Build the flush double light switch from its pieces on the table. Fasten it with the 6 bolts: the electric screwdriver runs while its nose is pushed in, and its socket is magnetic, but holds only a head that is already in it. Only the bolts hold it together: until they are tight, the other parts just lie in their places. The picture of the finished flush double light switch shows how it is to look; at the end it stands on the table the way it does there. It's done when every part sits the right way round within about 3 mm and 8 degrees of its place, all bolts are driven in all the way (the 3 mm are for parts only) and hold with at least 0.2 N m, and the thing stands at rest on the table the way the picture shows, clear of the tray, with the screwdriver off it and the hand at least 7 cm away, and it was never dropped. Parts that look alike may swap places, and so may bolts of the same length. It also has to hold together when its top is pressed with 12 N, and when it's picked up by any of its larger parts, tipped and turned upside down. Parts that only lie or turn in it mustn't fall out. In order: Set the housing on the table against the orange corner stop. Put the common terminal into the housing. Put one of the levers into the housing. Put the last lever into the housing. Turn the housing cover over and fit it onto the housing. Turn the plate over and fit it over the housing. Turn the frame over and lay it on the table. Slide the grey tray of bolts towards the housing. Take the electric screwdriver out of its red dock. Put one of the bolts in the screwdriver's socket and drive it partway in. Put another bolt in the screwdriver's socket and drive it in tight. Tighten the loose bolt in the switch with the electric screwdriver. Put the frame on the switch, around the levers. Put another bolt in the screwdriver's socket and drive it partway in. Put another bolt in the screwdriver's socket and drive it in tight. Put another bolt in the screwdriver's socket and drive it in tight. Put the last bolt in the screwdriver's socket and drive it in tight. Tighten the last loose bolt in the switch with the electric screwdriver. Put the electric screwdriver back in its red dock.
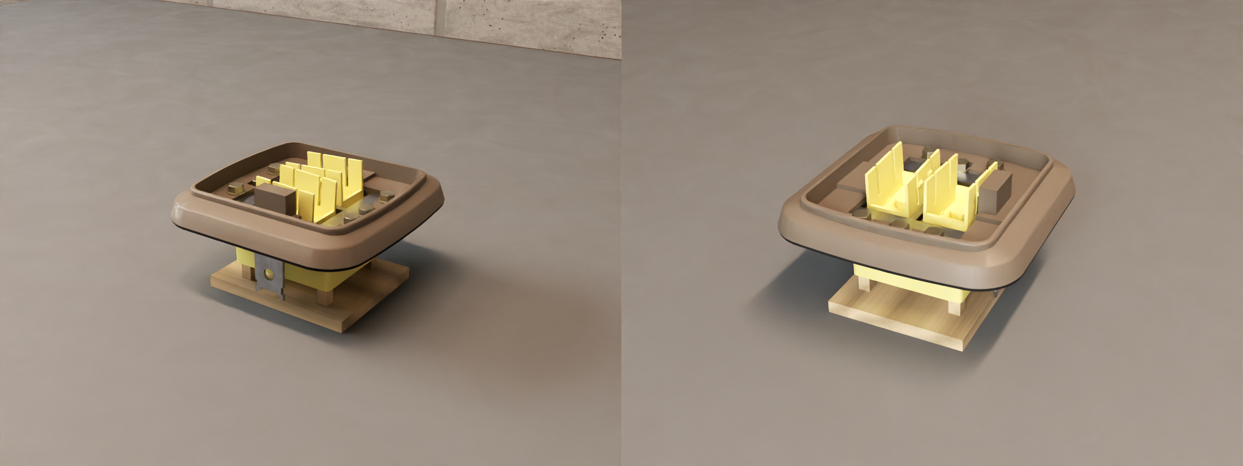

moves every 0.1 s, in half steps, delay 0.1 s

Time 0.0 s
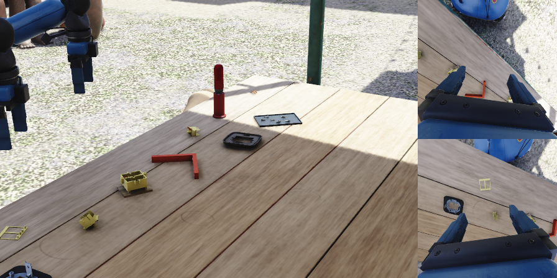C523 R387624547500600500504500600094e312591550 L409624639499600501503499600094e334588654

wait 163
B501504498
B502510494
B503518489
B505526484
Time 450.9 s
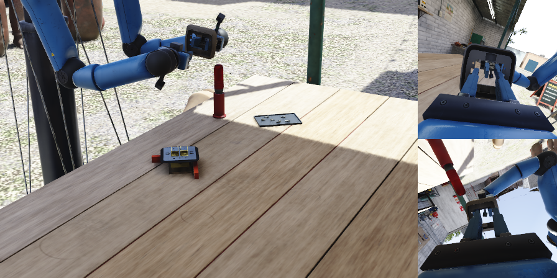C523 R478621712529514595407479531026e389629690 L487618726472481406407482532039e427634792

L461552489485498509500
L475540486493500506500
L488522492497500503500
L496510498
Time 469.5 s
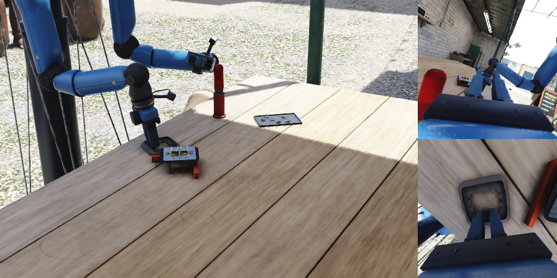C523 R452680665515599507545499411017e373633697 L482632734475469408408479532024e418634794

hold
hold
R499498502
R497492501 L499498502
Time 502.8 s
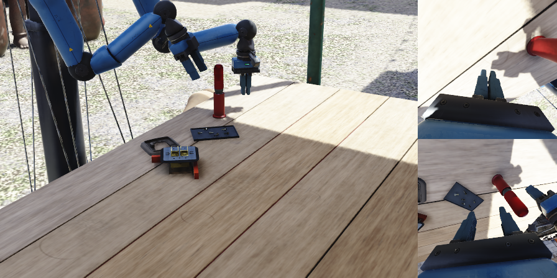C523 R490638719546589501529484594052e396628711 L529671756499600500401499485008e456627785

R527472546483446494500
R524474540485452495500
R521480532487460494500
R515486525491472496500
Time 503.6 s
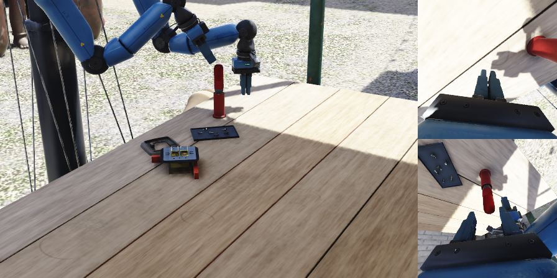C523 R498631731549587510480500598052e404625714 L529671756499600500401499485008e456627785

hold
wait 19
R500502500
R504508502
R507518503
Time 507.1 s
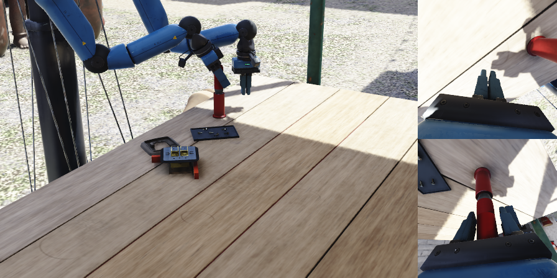C523 R510654734549587510480500598052e405624715 L529671756499600500401499485008e456627785

R500500500500500500460
R500500500500500500460
R500498500500500500460
hold
R500498500500500500460
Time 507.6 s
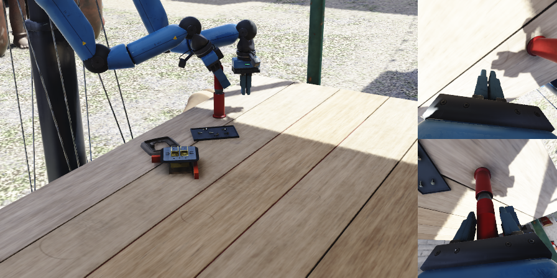C523 R510654734549587510480500598050e405624715 L529671756499600500401499485008e456627785

R500500500500500500490
R500500500500500500490
R500496500500500500490
R500490500
R500476500
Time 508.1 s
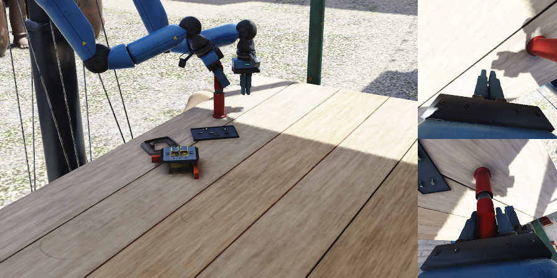C523 R510654734549587510480500598038e405624715 L529671756499600500401499485008e456627785

R500464500
R500450500
R498438499
R498430499
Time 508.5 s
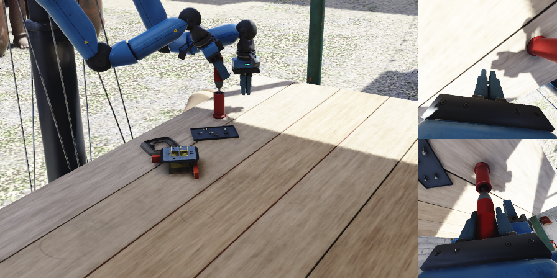C523 R510643734549587510480500598038e408622715 L529671756499600500401499485008e456627785

R498428499
R500436500
R499450502
R499468502
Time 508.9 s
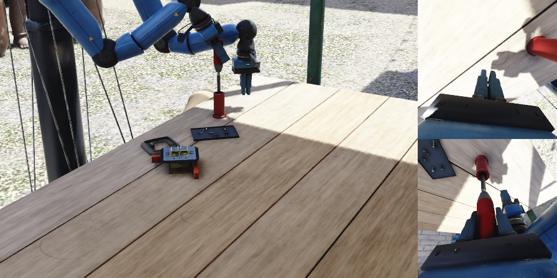C523 R510630734549587510480500598038e413619716 L529671756499600500401499485008e456627785

R500486500
hold
R498496499
hold
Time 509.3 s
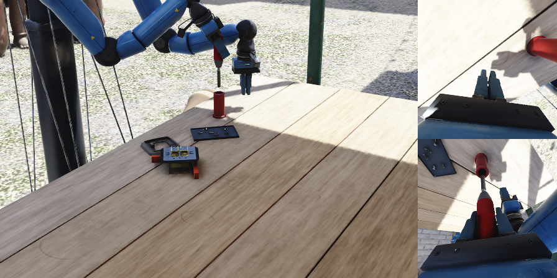C523 R510628734549587510480500598038e414619716 L529671756499600500401499485008e456627785

hold
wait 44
R498498499
R499498488 L501500498500506500500
R498496475500498500500 L503502495500514500500
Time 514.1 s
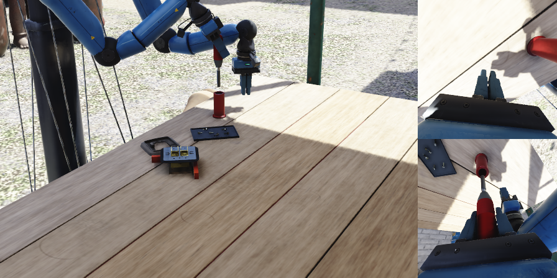C523 R510628734549587510480500598038e414619716 L529671756499600500401499486008e456627785

R496496452500496500500 L500502485500528500500
R494498431500494500500 L498502475500540500500
R495498412500494500500 L491504458500550500500
R496498399500492500500 L480504442500556500500
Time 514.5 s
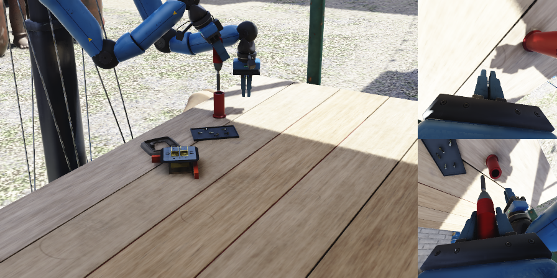C523 R509628721548587512476500597038e413620711 L529672752499600500401499510008e457626784

R496498395500492500500 L471504429500556500500
R495496396499492502500 L465506422500554500500
R494494398497492501500 L461506414500550500500
R494494398498492499500 L456504409498546499500
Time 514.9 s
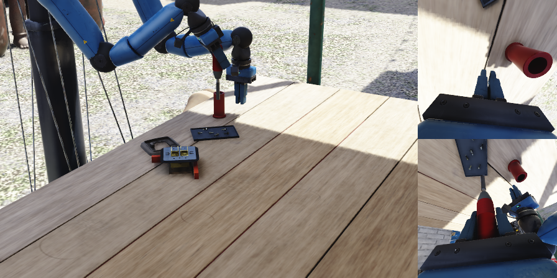C523 R508628698547587515470500595038e414619701 L523674736499600501414498551008e456625778

R497494397500492500500 L451504407498542499500
R497496397500492500500 L448502408500538500500
R497498397500494500500 L451502407500534500500
R498498395498494499500 L452502407500532500500
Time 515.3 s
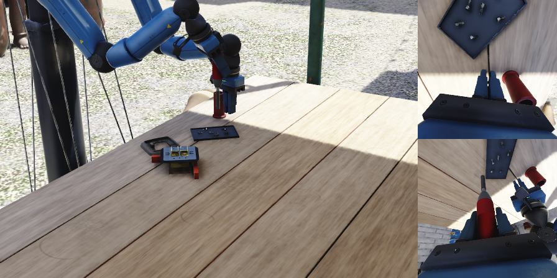C523 R508627672546587518464500593038e416615687 L511675712500600502437499577008e454623768

R496496395497492501500 L454500415499530502500
R496496395499492502500 L456500423497526501500
R495494401500492500500 L465500442498518499500
R495494412498494499500 L477500463500512500500
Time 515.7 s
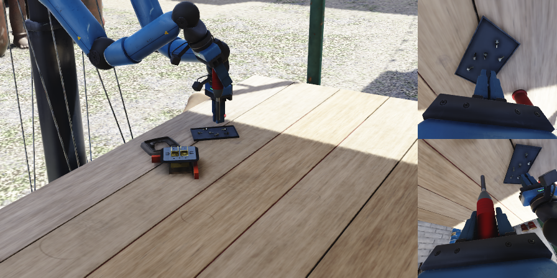C523 R507627651544587521458500591038e418610678 L502675696500600501452499588008e453620760

R494496436498496499500 L490500484
R496496461 L497498497497502501500
R498496481
R498496495499500502500
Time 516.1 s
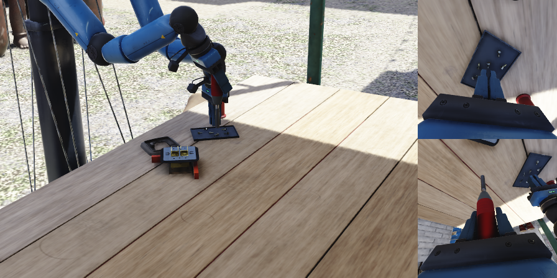C523 R507627639544587522455500590038e419605669 L500675693499600501455499590008e453618757

hold
hold
hold
hold
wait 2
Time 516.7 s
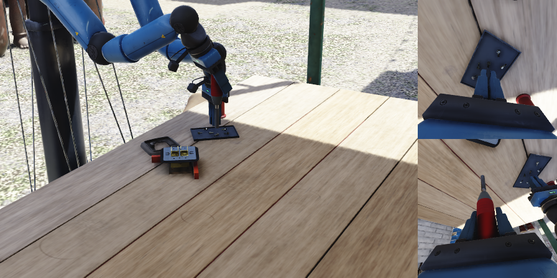C523 R506627638543588522455500590038e420604669 L500675693499600501455499590008e453618757

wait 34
L500502500
L500506500
L500512500
L498520499
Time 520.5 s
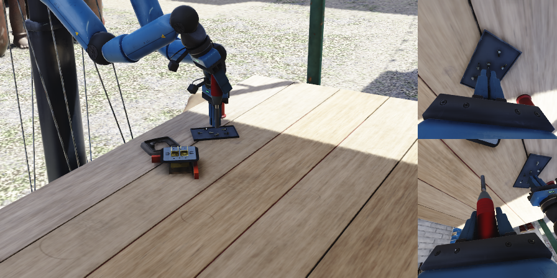C523 R506627638543588522455500590038e420604669 L500676693499600501455499590008e453618757

L498524499
L500524500
L500520500
L499512502
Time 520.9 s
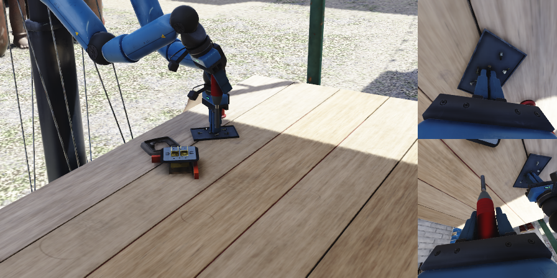C523 R506627638543588522455500590038e420604669 L500682693499600501455499590008e453618757

L497506501
hold
hold
R500498500500498500500 L499500502500500500492
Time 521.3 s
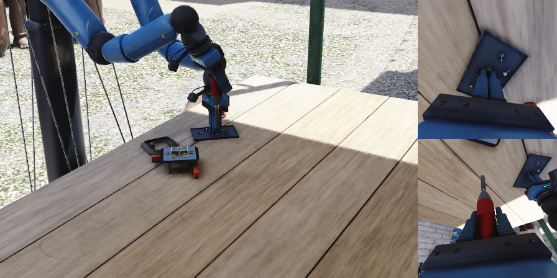C523 R506627638543588521455500590038e420604669 L500683693500600501455499589008e453618757

hold
hold
hold
hold
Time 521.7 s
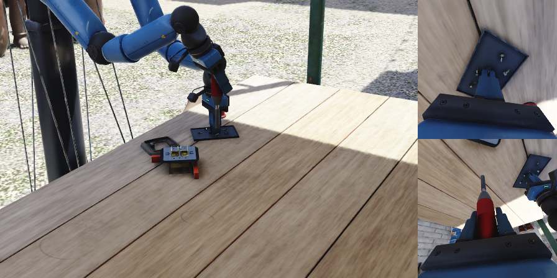C523 R507627638543588522455500589038e420604669 L500683693500600501455499590003e453618757

hold
L500498500
L500492500
L500482500
